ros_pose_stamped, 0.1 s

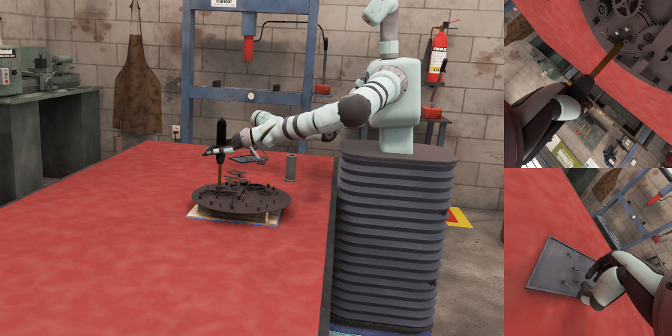R 552 -206 21, -1 -1 -100, 34 -94 1, 1, tips 15 29 91, 15 50 92, 5 37 62. L 589 431 169, 75 63 -18, -58 77 25, 0, tips 14 -58 96, 17 -62 105, 4 -31 101. Base. Camera 215 1853 501, 16 -96 -25, -98 -17 5
right_pose: {position: {x: 0.5520, y: -0.2063, z: 0.0212}, orientation: {x: 0.985, y: 0.175, z: -0.005, w: 0.004}}
right_gripper: {position: 0.0014}
right_thumb: {thumb_x: 0.0148, thumb_y: 0.0294, thumb_z: 0.0906}
right_index: {index_x: 0.0155, index_y: 0.0499, index_z: 0.0918}
right_middle: {middle_x: 0.0053, middle_y: 0.0368, middle_z: 0.0621}
left_pose: {position: {x: 0.5892, y: 0.4307, z: 0.1688}, orientation: {x: -0.166, y: 0.749, z: 0.296, w: 0.569}}
left_gripper: {position: 0.0000}
left_thumb: {thumb_x: 0.0143, thumb_y: -0.0584, thumb_z: 0.0955}
left_index: {index_x: 0.0172, index_y: -0.0623, index_z: 0.1053}
left_middle: {middle_x: 0.0043, middle_y: -0.0312, middle_z: 0.1006}
base: {forward: 0.0000, left: 0.0000, turn_left: 0.000}

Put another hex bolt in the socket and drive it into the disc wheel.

right_pose: {position: {x: 0.5522, y: -0.2060, z: 0.0213}, orientation: {x: 0.985, y: 0.175, z: -0.006, w: 0.004}}
right_gripper: {position: 0.0011}
right_thumb: {thumb_x: 0.0152, thumb_y: 0.0293, thumb_z: 0.0906}
right_middle: {middle_x: 0.0053, middle_y: 0.0371, middle_z: 0.0619}
left_pose: {position: {x: 0.5873, y: 0.4316, z: 0.1649}, orientation: {x: -0.164, y: 0.746, z: 0.299, w: 0.572}}
left_thumb: {thumb_x: 0.0180, thumb_y: -0.0807, thumb_z: 0.0762}
left_index: {index_x: 0.0170, index_y: -0.0536, index_z: 0.1039}
left_middle: {middle_x: 0.0051, middle_y: -0.0260, middle_z: 0.0978}
